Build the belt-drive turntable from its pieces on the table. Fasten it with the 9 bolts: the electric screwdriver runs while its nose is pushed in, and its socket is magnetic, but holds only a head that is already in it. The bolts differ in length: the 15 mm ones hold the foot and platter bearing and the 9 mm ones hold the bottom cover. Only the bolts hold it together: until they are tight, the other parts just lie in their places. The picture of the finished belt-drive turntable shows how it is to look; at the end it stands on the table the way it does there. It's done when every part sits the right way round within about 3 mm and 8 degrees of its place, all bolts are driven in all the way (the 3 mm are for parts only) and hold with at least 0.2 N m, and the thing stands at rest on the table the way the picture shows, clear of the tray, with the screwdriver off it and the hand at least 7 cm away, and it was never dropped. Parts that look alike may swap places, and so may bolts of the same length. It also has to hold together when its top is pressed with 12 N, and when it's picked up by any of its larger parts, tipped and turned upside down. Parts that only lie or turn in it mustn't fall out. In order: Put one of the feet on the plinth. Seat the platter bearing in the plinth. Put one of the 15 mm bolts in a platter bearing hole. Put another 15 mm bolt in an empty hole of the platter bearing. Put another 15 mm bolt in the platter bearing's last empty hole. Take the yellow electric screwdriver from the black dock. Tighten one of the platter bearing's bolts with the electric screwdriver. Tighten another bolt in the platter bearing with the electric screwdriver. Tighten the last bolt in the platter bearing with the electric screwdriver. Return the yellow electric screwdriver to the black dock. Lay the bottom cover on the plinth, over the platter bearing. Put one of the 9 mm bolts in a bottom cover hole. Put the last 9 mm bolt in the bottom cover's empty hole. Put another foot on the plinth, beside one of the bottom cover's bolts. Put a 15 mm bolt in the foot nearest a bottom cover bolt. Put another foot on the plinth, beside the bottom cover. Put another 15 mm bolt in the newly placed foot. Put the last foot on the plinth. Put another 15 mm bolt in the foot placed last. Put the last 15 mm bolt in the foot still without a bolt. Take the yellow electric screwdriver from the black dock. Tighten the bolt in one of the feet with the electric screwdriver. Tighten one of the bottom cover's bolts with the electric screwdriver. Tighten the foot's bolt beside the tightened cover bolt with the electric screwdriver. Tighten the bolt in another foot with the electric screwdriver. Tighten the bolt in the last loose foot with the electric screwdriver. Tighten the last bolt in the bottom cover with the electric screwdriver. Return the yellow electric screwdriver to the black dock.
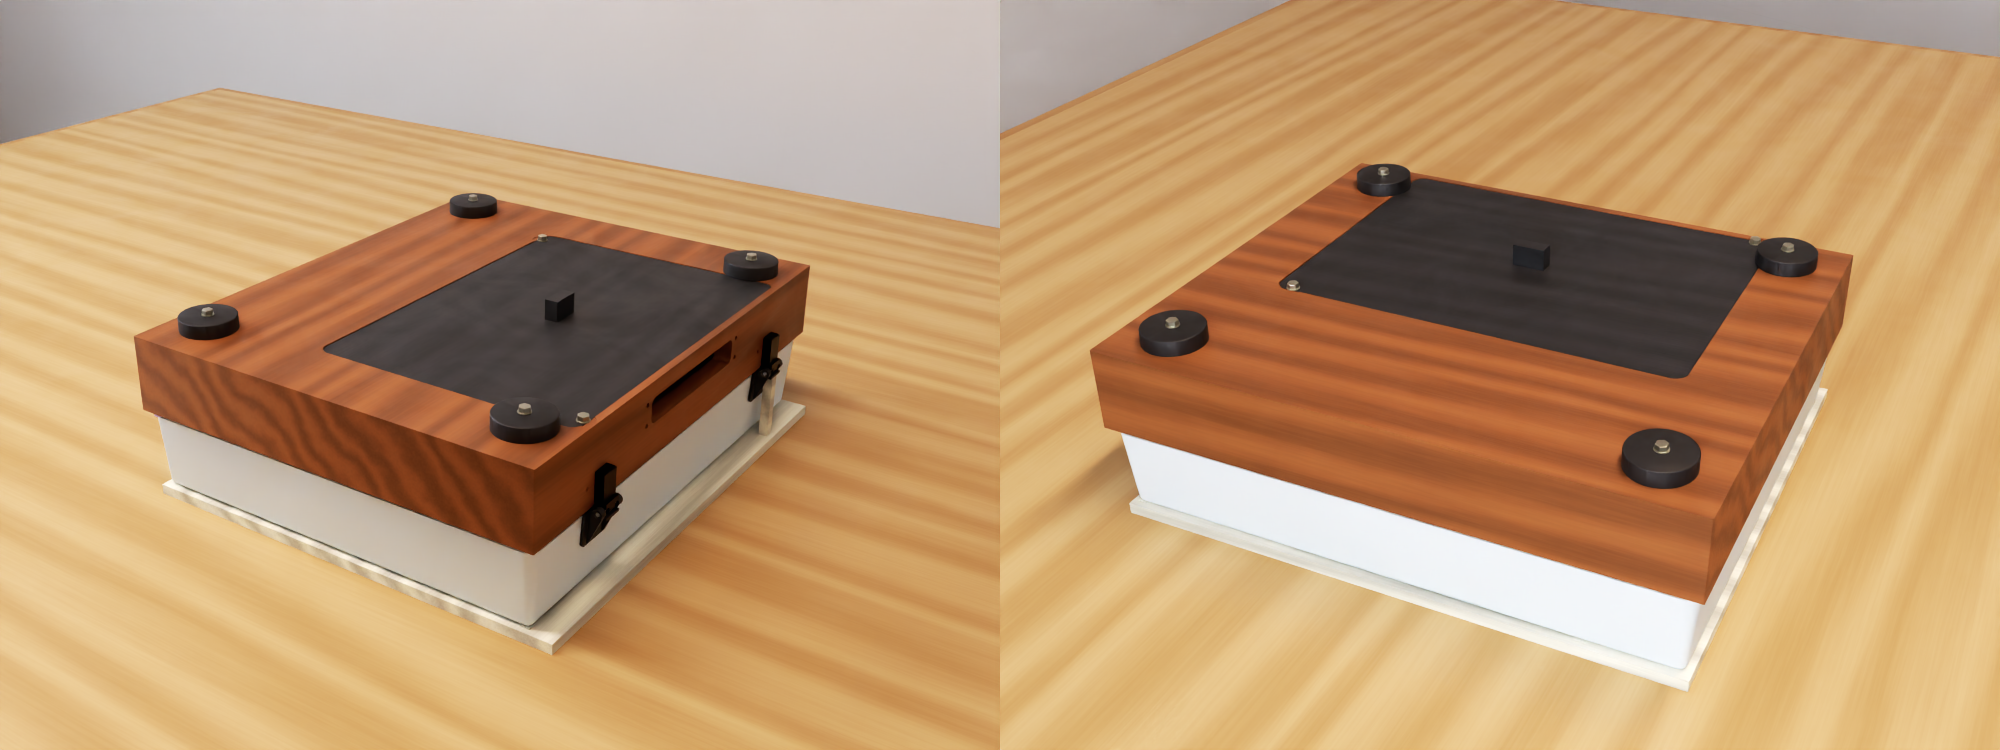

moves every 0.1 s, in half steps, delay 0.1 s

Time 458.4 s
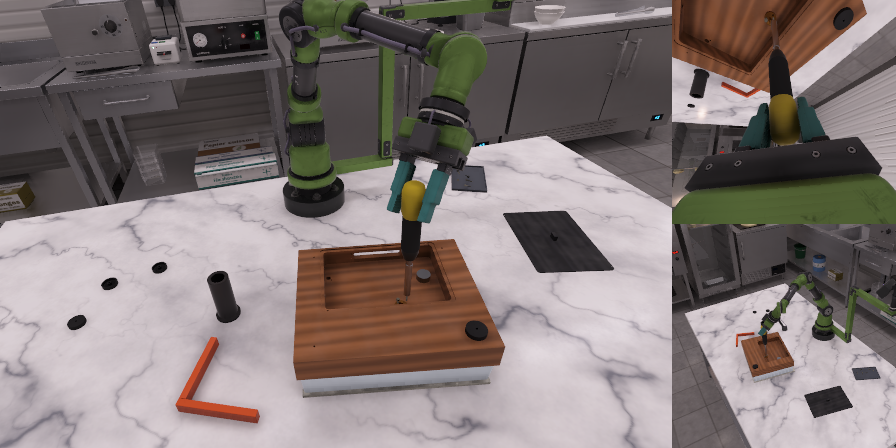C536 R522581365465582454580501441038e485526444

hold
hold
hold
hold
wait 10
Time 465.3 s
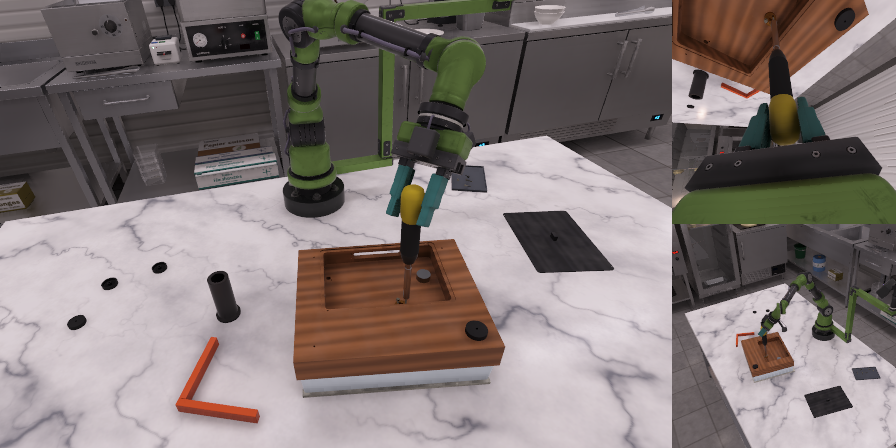C536 R521583364465582454580501441038e485526444

R500504500
R500504500
R500504500
hold
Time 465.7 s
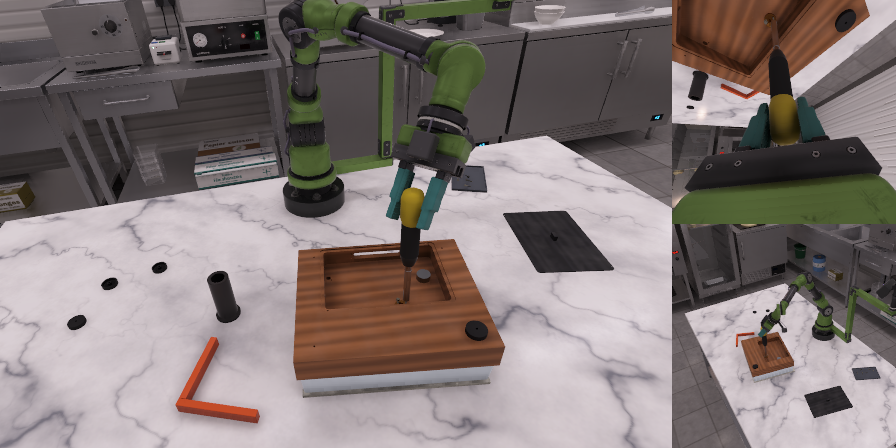C536 R521584364465582454580501441038e485527443

R502504501
hold
hold
R500504500
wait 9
R500500500
R500496500
hold
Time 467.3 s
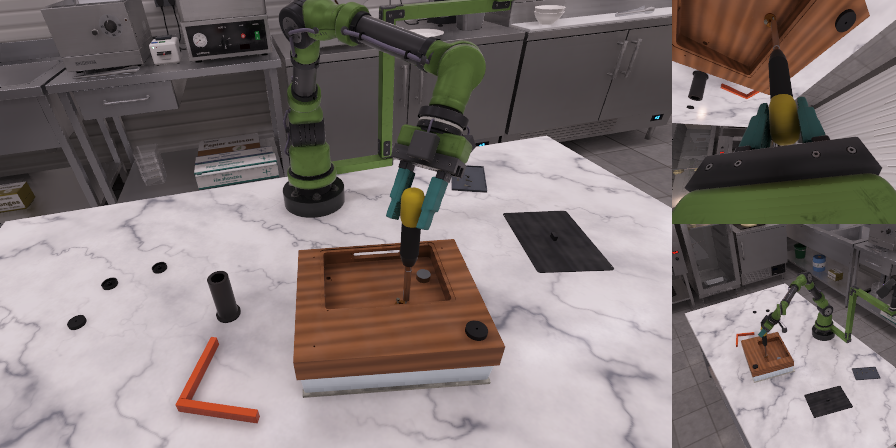C536 R521584364465582454580501441038e485527443

R500496500
R502498501
R502500501
R502502501
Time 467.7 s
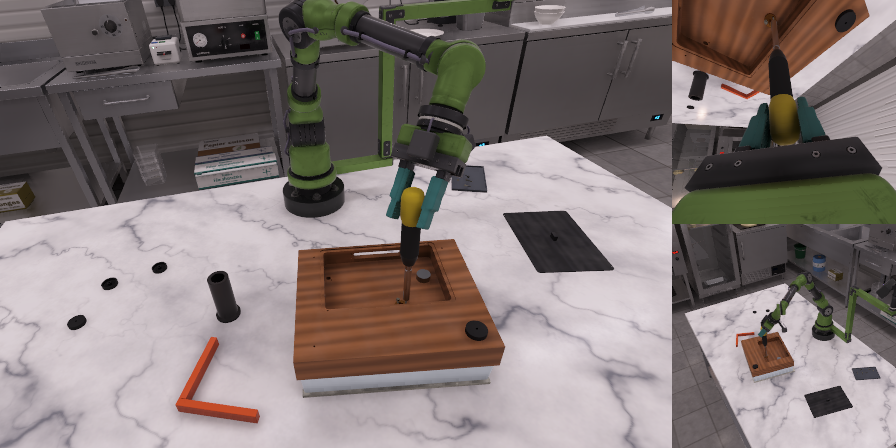C536 R521583364465582454580501441038e485527443

R500504500
hold
hold
hold
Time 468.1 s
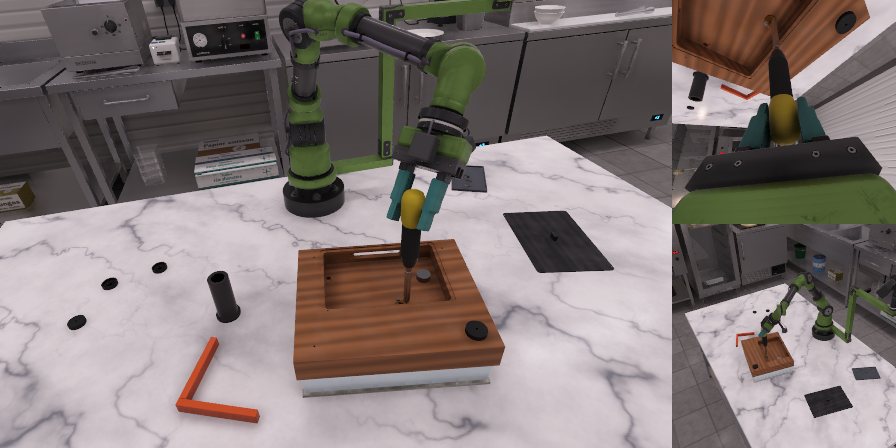C536 R521584364465582454580501441038e485527443

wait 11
R502502501
R502504501
R500504500
R500502500
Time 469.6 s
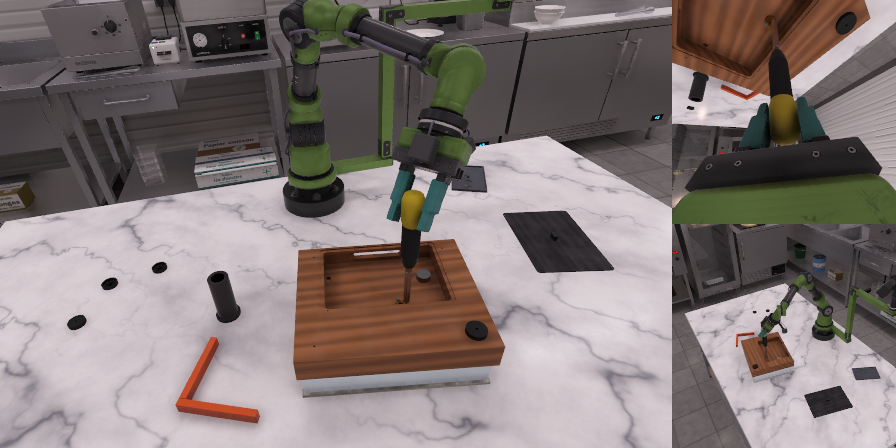C536 R522585364465582454580501441038e485527443

R500502500
hold
R500500500
hold
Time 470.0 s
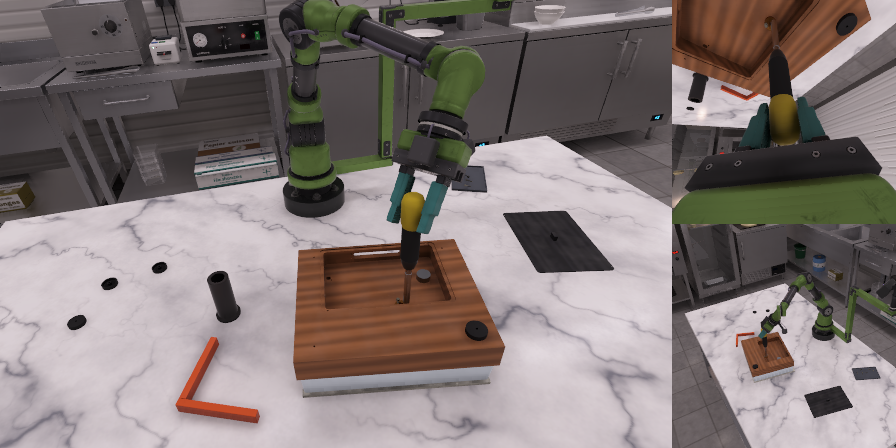C536 R521586364465582454580501441038e485527443

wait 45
R500502500
R500504500
R500506500
R500508500
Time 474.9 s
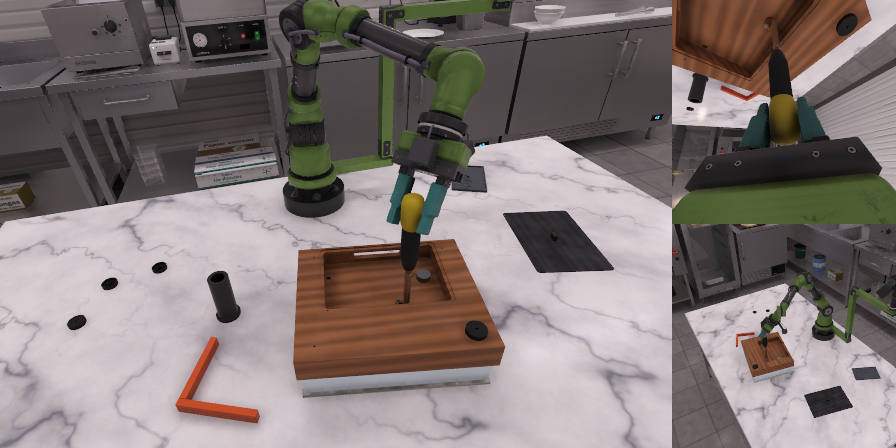C536 R521586364465582454580501441038e485527443

R500510500
R500510500
R500510500
hold
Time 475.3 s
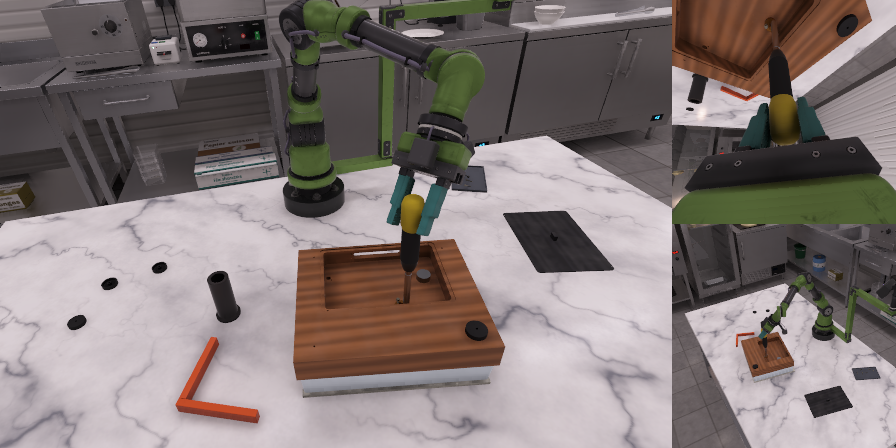C536 R522586364465582454580501441038e485527443

hold
hold
R498510499
R499510502
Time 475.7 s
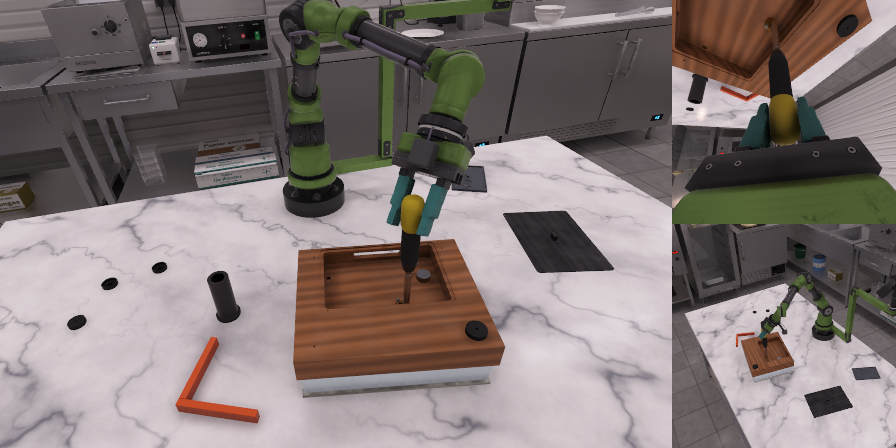C536 R522587364465582454580501441038e485527443

hold
hold
R500510500500500500500
hold
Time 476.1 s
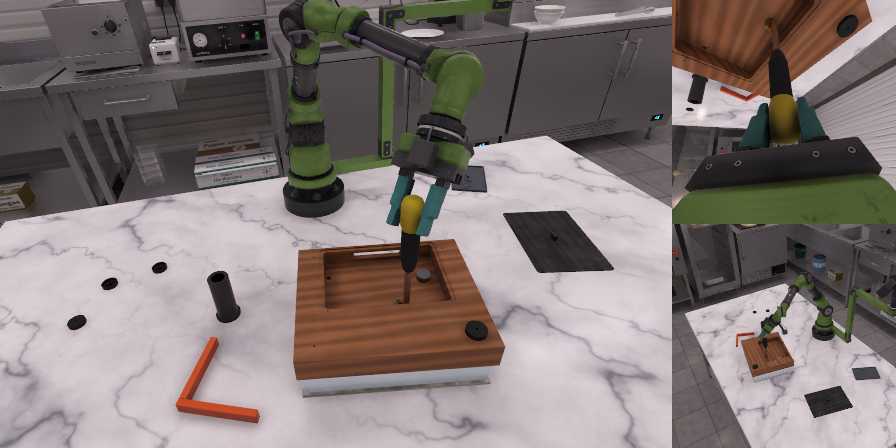C536 R521587365465582454581500441038e485527443

hold
hold
hold
R498510499
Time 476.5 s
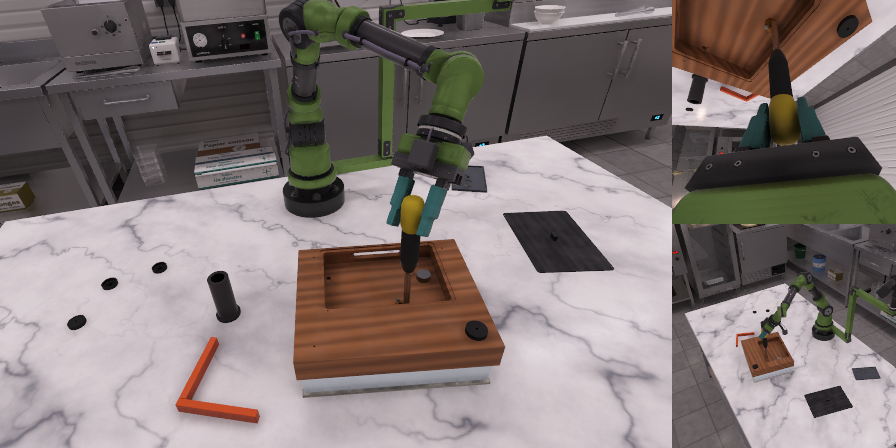C536 R522587365465582454581501441038e485527443

hold
hold
R500510500
hold
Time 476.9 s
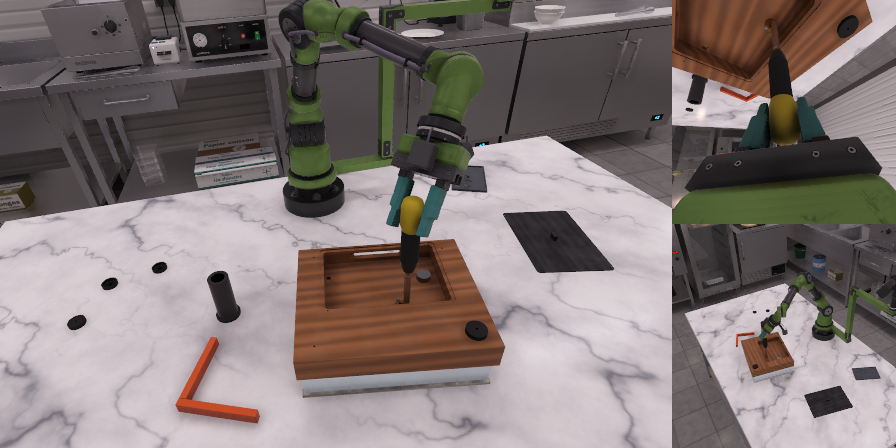C536 R521587365466582454581500441038e485527443

hold
hold
hold
R500510500
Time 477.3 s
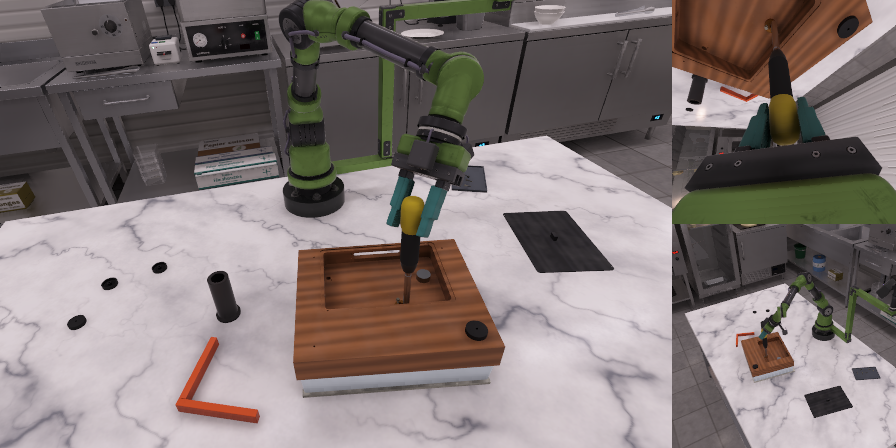C536 R522587365465582454581501441038e485527443

hold
hold
R498510499
hold
